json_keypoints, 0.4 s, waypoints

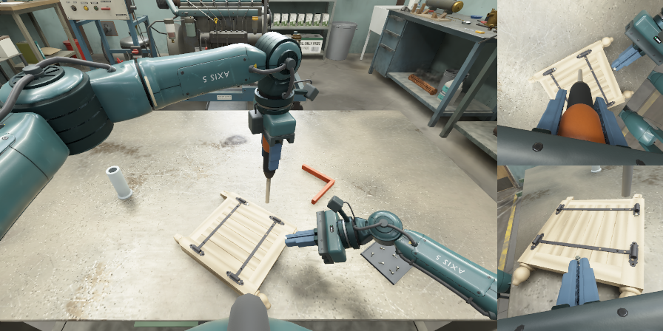R 417 -104 77, 15 86 -48, 98 -17 0, 2. L 503 -47 272, 1 -1 -100, -97 -26 -1, 37. Base. Head 0 41. Camera 114 0 587, 75 0 -66, 0 -100 0
{"right": {"points": [399.0, -207.6, 135.0, 406.7, -102.1, 77.1, 428.1, -105.9, 77.1]}, "left": {"points": [501.6, -45.7, 392.0, 475.2, -54.2, 271.8, 530.3, -39.3, 272.2]}, "base": [0.0, 0.0, 0.000], "head": [0.000, 0.716]}

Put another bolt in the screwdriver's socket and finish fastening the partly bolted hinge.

{"right": {"points": [367.0, -268.6, 119.3, 377.8, -152.6, 89.1, 397.5, -156.1, 89.2]}, "left": {"points": [434.7, -102.1, 390.2, 411.9, -109.2, 270.2, 457.6, -96.9, 270.2]}}
